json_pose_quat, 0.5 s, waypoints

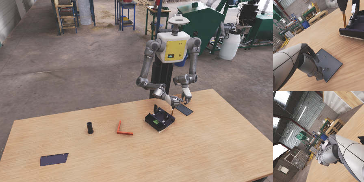R 694 -171 982, 34 94 2, 94 -34 3, 0, tips 22 61 116, 21 38 76, 6 37 76, -10 33 70. L 538 -47 814, 1 -8 -100, -99 -13 0, 7, tips 17 -34 122, 19 -67 123, 7 -47 80, -11 -43 71. Base. Camera 1684 -879 1892, -78 24 -58, 27 96 4
{"right": {"position": [0.694, -0.171, 0.982], "rotation": [0.402, -0.568, -0.411, -0.588], "gripper": 0.000, "thumb": [0.022, 0.061, 0.116], "index": [0.021, 0.038, 0.076], "middle": [0.006, 0.037, 0.076], "ring": [-0.010, 0.033, 0.070]}, "left": {"position": [0.538, -0.047, 0.814], "rotation": [0.027, 0.752, -0.657, 0.032], "gripper": 0.007, "thumb": [0.017, -0.034, 0.122], "index": [0.019, -0.067, 0.123], "middle": [0.007, -0.047, 0.080], "ring": [-0.011, -0.043, 0.071]}, "base": [0.000, 0.000, 0.000]}

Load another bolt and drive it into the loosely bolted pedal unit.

{"right": {"position": [0.693, -0.172, 0.982], "rotation": [0.401, -0.570, -0.412, -0.587], "thumb": [0.023, 0.069, 0.112], "index": [0.022, 0.046, 0.060], "middle": [0.006, 0.046, 0.063], "ring": [-0.010, 0.044, 0.059]}, "left": {"position": [0.538, -0.047, 0.815], "thumb": [0.017, -0.035, 0.122], "middle": [0.007, -0.046, 0.080]}}
